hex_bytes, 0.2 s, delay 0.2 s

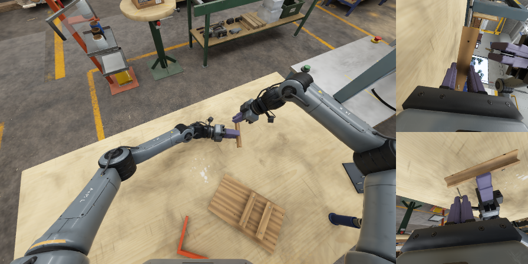R 191 573 349, -44 89 10, -23 0 -97, 6. L 198 628 291, 99 13 -4, 13 -99 0, 28. Base. Head 0 64. Camera 716, 0 90 44, 100 0 0

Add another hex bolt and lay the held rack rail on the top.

81B7FC8C87D18027CBFFF800800800800800800FF2800800800800800
